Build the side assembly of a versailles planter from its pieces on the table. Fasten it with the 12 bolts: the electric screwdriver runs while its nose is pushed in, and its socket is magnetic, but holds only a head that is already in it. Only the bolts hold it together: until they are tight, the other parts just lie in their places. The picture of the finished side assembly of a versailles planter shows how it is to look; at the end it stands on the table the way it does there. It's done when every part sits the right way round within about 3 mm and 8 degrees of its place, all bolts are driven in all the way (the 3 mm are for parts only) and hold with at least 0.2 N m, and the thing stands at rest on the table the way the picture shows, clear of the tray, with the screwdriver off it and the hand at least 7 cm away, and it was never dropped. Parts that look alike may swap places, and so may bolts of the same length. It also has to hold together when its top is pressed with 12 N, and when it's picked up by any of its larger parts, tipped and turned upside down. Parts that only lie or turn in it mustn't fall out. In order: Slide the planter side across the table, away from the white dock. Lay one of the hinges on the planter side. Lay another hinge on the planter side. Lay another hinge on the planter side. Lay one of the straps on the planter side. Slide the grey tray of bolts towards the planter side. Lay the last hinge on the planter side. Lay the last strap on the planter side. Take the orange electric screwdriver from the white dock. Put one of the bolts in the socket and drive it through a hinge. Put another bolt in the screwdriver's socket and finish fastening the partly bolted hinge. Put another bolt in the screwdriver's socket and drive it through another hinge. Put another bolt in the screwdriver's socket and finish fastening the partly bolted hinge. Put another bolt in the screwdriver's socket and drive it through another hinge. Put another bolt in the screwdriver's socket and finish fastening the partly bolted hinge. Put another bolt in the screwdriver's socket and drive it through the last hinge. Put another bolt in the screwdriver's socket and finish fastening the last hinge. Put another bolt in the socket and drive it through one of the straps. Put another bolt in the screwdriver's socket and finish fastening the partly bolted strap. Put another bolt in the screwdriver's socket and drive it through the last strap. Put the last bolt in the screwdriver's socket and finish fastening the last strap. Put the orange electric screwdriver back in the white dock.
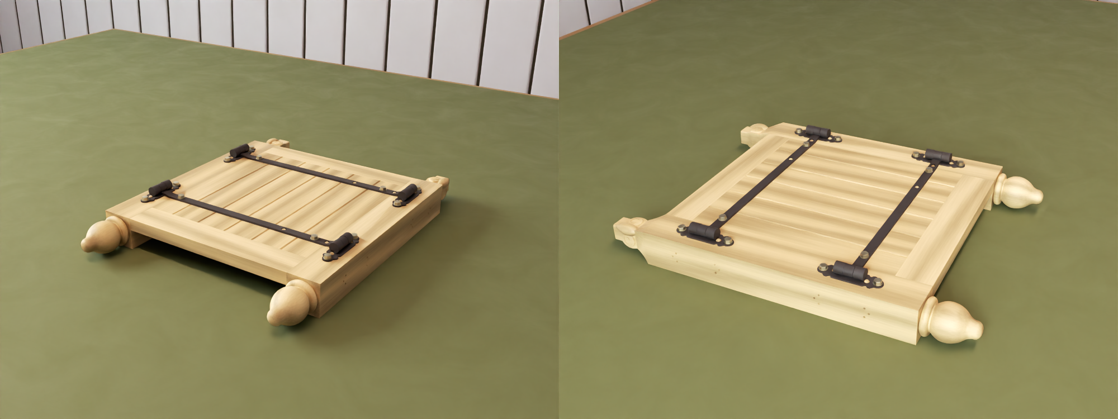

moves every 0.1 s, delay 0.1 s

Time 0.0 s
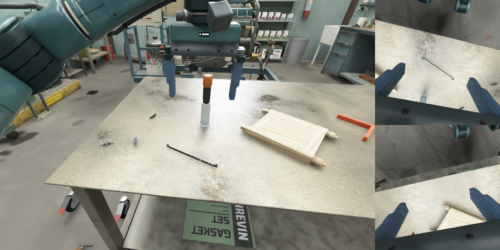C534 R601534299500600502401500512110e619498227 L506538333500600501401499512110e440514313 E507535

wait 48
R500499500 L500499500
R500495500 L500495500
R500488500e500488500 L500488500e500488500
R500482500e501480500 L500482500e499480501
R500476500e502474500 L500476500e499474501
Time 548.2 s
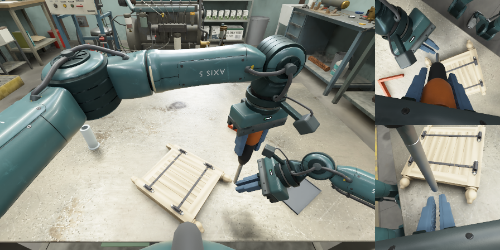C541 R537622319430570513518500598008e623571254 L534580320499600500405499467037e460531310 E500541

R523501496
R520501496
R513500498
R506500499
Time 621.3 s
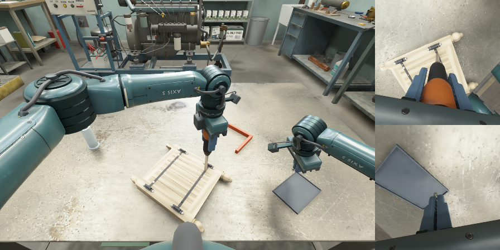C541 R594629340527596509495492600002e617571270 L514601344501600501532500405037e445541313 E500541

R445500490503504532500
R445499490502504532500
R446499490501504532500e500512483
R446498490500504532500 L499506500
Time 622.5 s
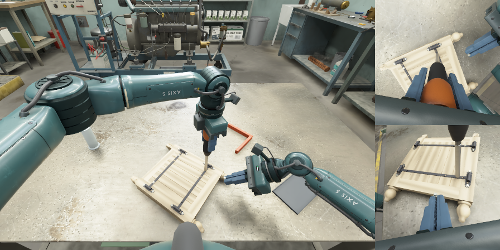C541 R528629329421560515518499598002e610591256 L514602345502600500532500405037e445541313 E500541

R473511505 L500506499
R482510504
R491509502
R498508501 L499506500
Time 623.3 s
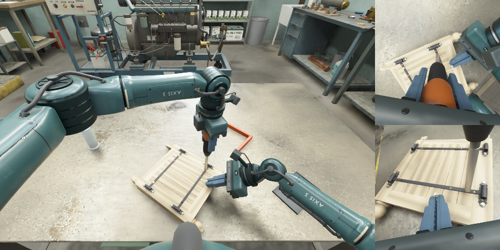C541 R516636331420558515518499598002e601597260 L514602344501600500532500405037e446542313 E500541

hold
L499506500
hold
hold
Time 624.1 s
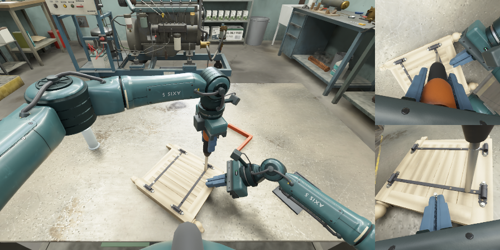C541 R516636331420558515518499598002e601597260 L514602344502600501532500405037e445542313 E500541

hold
hold
hold
hold
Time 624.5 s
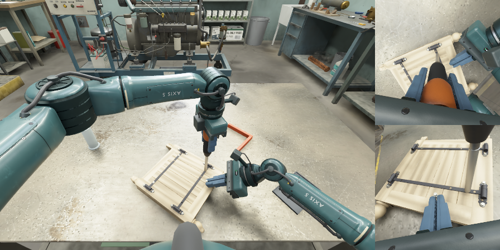C541 R516636331420558515518499598002e601597260 L514603345502600500533500406037e445542313 E500541

hold
hold
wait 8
L500503500
L500499500
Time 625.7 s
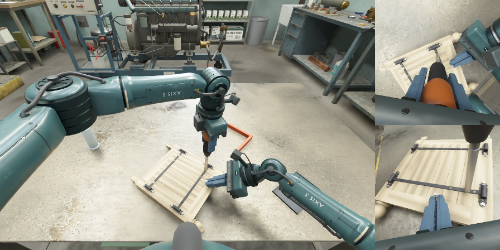C541 R516636331420558515518499598002e601597260 L514602344502600500532500405037e445542313 E500541

L500496500
L500494500
L500489500
L499484500
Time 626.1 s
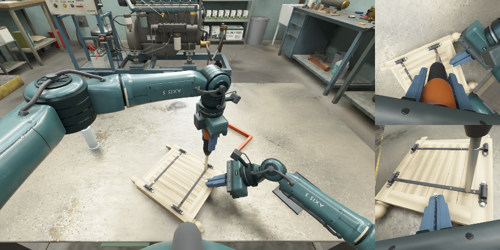C541 R516636331420558515518500598002e601597259 L514600344501600500532500405037e446541313 E500541

R502499499 L501483499
R505495498 L502484497
R509488495500500499500 L505479494
R514482492500500498500 L507472491
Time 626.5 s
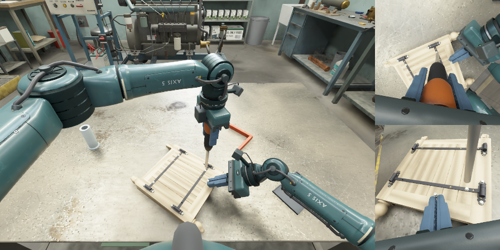C541 R517635330420558515518500598002e602596259 L515594343501600500532500405037e446538313 E500541

R521481489499500497500 L511469486
R528483485499500495500 L516471479
R531487483499500493500 L521479472
R529491484499500493500 L525490467
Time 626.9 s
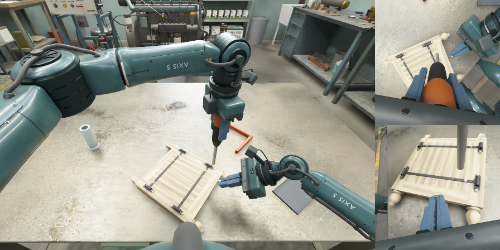C541 R527627325424563515519499598002e611590255 L520582336501600500533500405037e448531312 E500541

R524495488498499494500 L525499467
R517497491499499496500 L523502470
R510498495499500498500 L518502476
R504499498500500499500 L512501482
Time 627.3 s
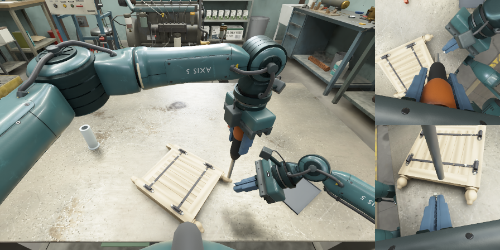C541 R536625320429569513518499598002e618582251 L530581323501600500532500405037e455530311 E500541

L507501489
hold
hold
L500499500
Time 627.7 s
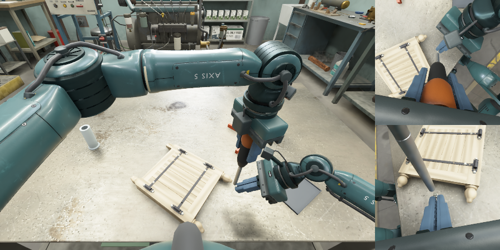C541 R537625320430570513518499598002e619581250 L533582319501600500532500405037e458530310 E500541

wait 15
L500500500500498500500
R499499499 L501502500500494500500
R498498499 L501503500500491500500
R499497499 L501502500500490499500
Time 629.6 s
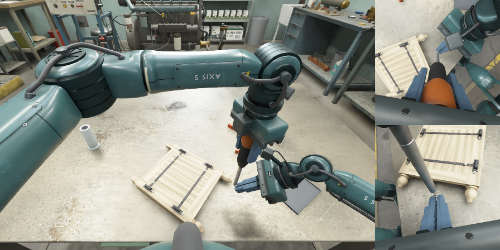C541 R536624320430570513518499598002e619581250 L533582319501600500538500407037e458530310 E500541

L501501500500493499500
L500500500500497500500
hold
hold
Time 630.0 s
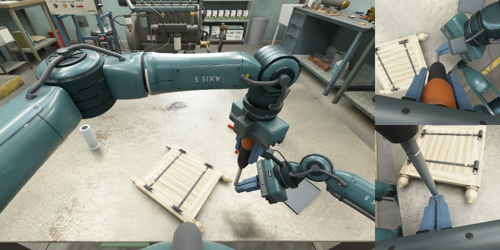C541 R536624320430570513518499598002e619581250 L533583319501600500545499411037e458530310 E500541

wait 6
R499499500
R499497500
R500497500
hold
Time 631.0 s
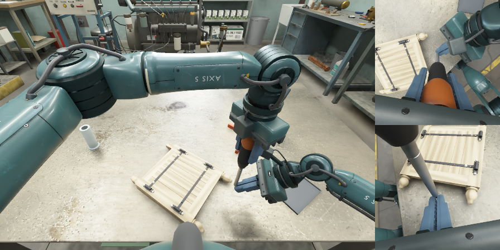C541 R536623320430570513518499598002e619581251 L534583319501600500545499411037e458530310 E500541

L500500500500507500500
L500500500500522500500
R500498500 L500500500500533500500
L500500500500538500500
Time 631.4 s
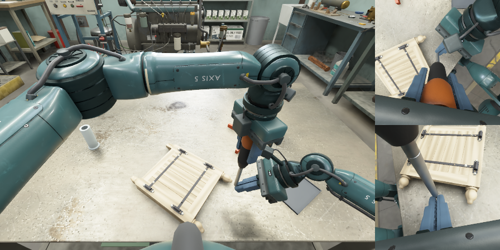C541 R536623320430570513518499598002e619580251 L534583319502600500526499403037e458531310 E500541

L500500500501539500500
L500501501501539500500
L500500501500538500500
R499499500 L500500501500538500500
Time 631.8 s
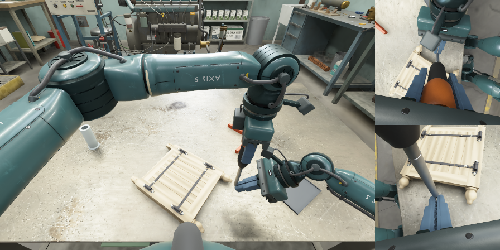C541 R536623320430570513518499598002e619580251 L534583319501600499469500405037e458532310 E500541

L500500501500538500500
L500500500500539500500
L500499500500539500500
L500499500500538500500
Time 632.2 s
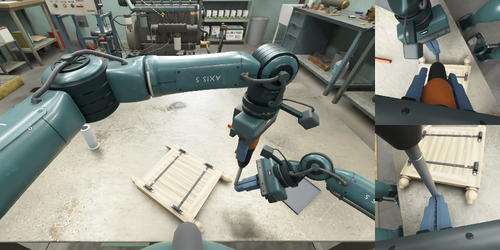C541 R536623320430570513518499598002e619580251 L534583320501600498423499436037e459533310 E500541

L501500500500531500500
L500500500500517500500
hold
hold
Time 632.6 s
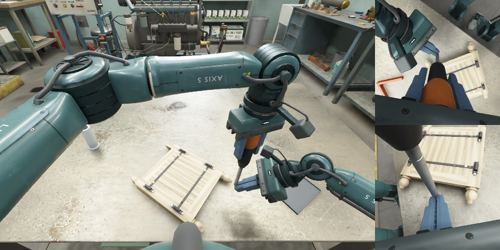C541 R536623320430570513518499598001e619580251 L534583320500600498405500468037e459533310 E500541

hold
hold
hold
hold
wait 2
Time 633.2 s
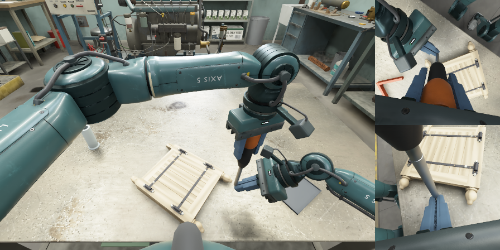C541 R536623320430570513518499598001e619580251 L534583320500600498405500468037e459533310 E500541

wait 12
L500499500
L500498500
hold
hold
hold
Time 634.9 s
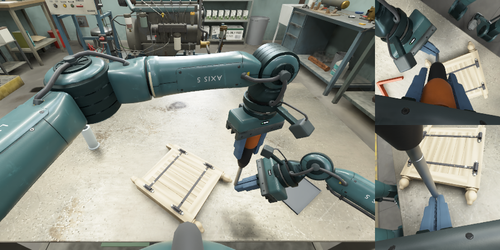C541 R536623320429570513518499598002e619580251 L534583320500600498405500467037e459533310 E500541

L500498500
hold
hold
hold
hold
L500498500
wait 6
R500501500500500500515
R500501500500500500507
hold
hold
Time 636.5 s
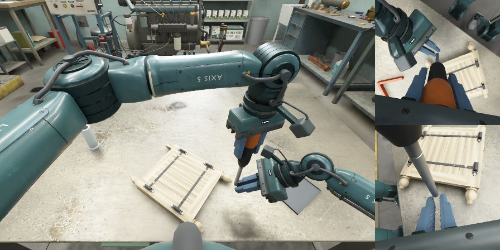C541 R536623320429569513518499598008e619580251 L534583320500600498405500467037e459533310 E500541

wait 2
L500498500
L500495500
L500492499
L500490499
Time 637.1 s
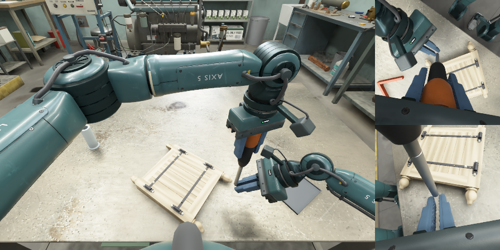C541 R536623320429570513518499598008e619580251 L534582320500600498405499467037e460532310 E500541

L500491500
hold
hold
hold
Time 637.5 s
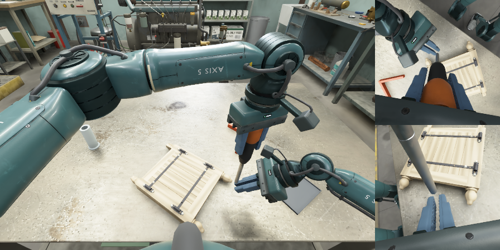C541 R536623320429569513518499598008e619580251 L534579320500600498405500467037e460531310 E500541

hold
hold
hold
hold
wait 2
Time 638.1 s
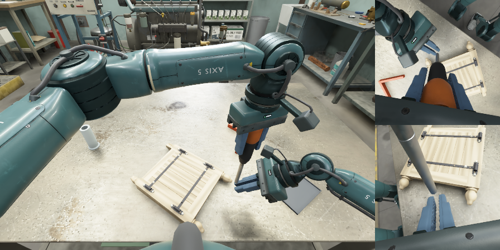C541 R536623320429569513518499598008e619580251 L534579320500600498405500467037e460531310 E500541

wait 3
R505495499 L493499499
R512489498 L484499498
R522486496500500499500 L471499497
R530487494499500499492 L462499495
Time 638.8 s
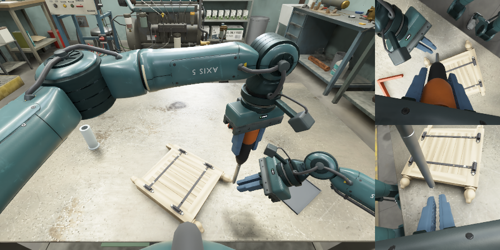C541 R537621320429569513518499598008e620578250 L532579320500600499405500467037e456531311 E500541

R535496493499500499500 L455499495
R536507493500500499500 L453500495
R530512495500500499500 L454504495
R521510497 L456508495
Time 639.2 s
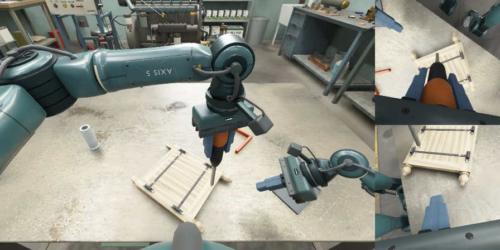C541 R552619317431571513518500598000e627568244 L513579318501600499405500467037e438532312 E500541

R510506498500500499500 L464515496
L474521497
L483527497
R500500500 L487528499
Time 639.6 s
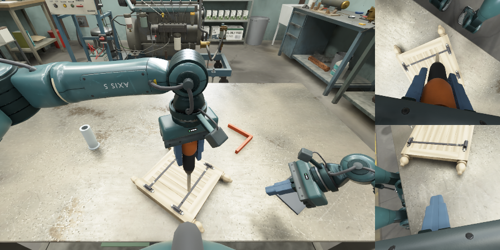C541 R558622316431571513518499598000e628565242 L498586316500600498405500467037e423536311 E500541

L491524499
R500500500 L493517499
L497509499
L499503500
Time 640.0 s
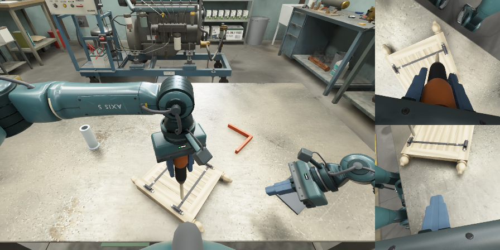C541 R558622316431572513518499598000e628565242 L494596315500600498405500468037e418542310 E500541

hold
hold
hold
hold
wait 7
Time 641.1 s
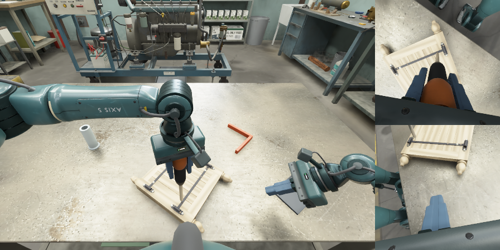C541 R558622316431572513518499598000e628565242 L494597316500600498405500467037e418542310 E500541

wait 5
L500501499
L501504498
L501505498
L501504499
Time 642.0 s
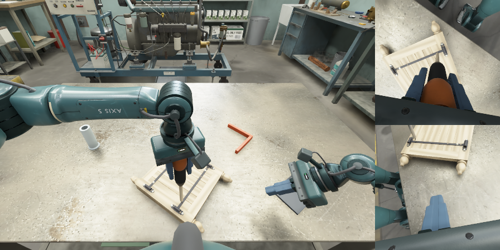C541 R558622316431572513518499598000e628565242 L494598315500600498405500467037e418543310 E500541

L501502499
hold
hold
L500499501
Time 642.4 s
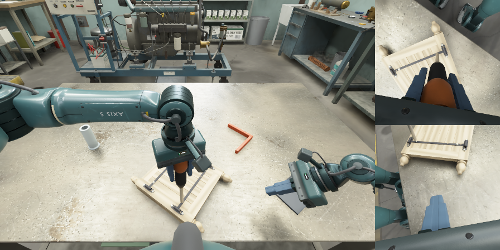C541 R558622316431572513518499598000e628565242 L494599315500600499405499467037e418543310 E500541

hold
L499500501
L499500500
L499499499
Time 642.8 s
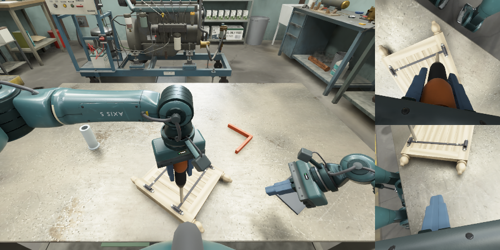C541 R558622316431572513518499598000e628565242 L494600315500600498405499467037e418543310 E500541

L500499499
hold
L500500500
L500501500
hold
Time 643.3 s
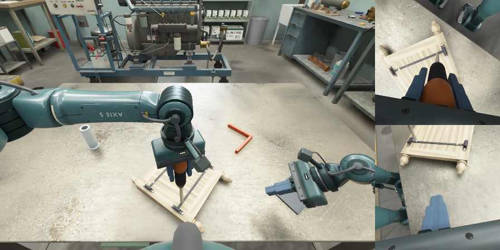C541 R558622316431572513518499598000e628565242 L494600315500600498405500467037e418543309 E500541

hold
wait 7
R498500500
R492501502 L500502500
R482503504 L500505500
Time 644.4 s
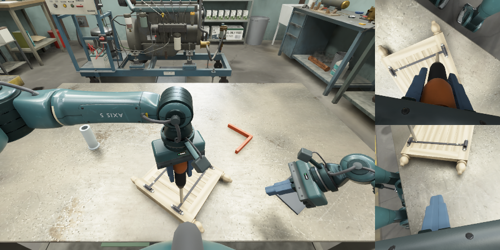C541 R558622316431572513518499598000e628566242 L494600315500600498405500467037e418544310 E500541

R471505506 L500506500
R462507508 L500507500
R457509510 L499506500
R455509510
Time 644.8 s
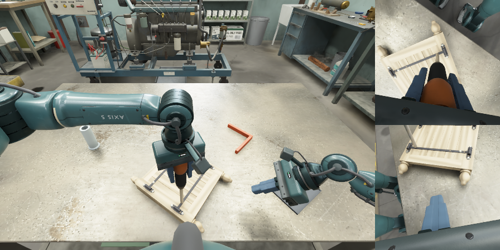C541 R546624318431572513518499598000e623575247 L494602315500600498405500467037e418544310 E500541

R456510510 L499505499
R458510509
R461511508 L500505500
R465512507
